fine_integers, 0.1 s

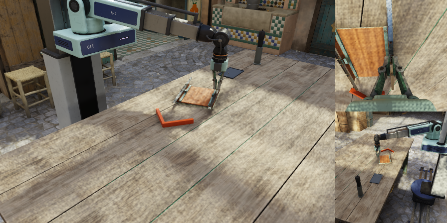R 646 276 69, -1 0 -100, 91 41 -1, 6. Base. Camera 1292 -750 610, -60 63 -50, 73 68 0
64579,27615,6921,-17068,-26284,48,619,0,0,0

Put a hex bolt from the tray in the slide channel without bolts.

64559,27608,6431,-17124,-26372,-48,687,0,-11,0
